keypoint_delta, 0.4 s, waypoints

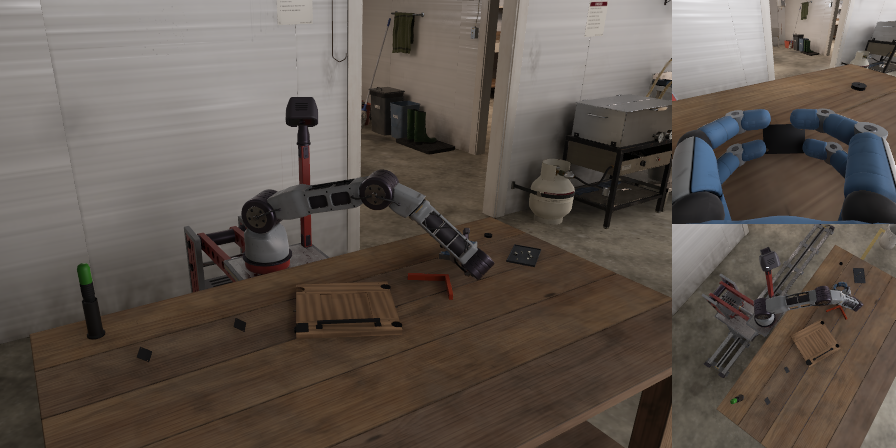R 414 843 1814, -7 23 97, 100 0 7, 17, tips 18 -20 128, 18 14 127, -18 27 131, -18 -27 131. Base. Camera 881, 0 38 92, 100 0 0

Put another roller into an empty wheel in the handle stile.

R468448466431559444415558468t500499500i500500500m500489496r500511496 B500500500
